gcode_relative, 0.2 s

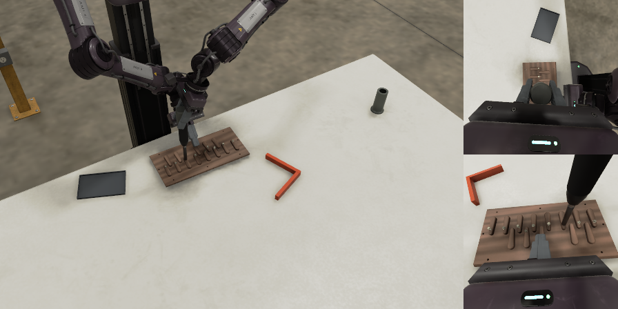R 358 9 36, 71 -3 -70, -4 -100 0, 0. L 397 -54 200, -8 -43 -90, -99 16 1, 34. Base. Camera 1350 -427 1148, -59 34 -74, 50 86 0

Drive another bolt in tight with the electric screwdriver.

T2 G91 G1 X0.1 Y0.4 Z-0.2 A0.0 B0.0 C0.0 S0.0
